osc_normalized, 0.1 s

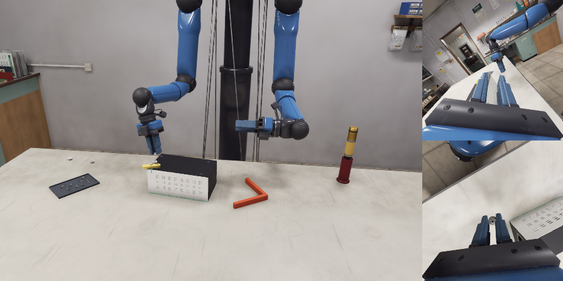R 445 -294 69, 14 23 -96, 27 93 26, 17. L 451 37 199, -1 -100 1, -75 0 -66, 23. Base. Camera 1563 54 609, -91 -10 -39, -11 99 1

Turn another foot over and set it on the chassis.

[0.005, 0.138, 0.053, 0.187, 0.029, -0.137, 0.74, 0.005, -0.003, -0.003, -0.001, -0.237, 0.001, 0.50, 0.000, 0.000, 0.000]
